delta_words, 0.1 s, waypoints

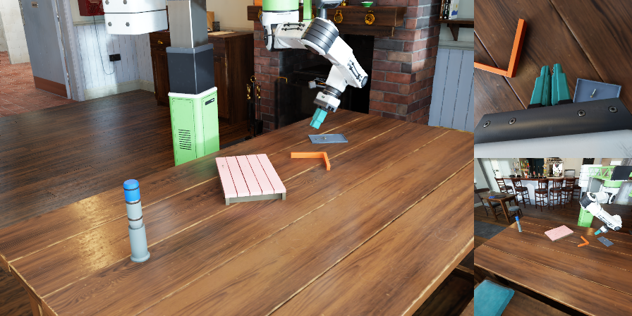R 290 527 1691, -46 87 -18, -35 1 94, 6. Base. Camera 625, -1 36 93, 100 3 0

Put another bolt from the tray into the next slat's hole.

R left 19 up 2 near 13 tipaway 1 cw 8 tipright 3 close 6 B500500500
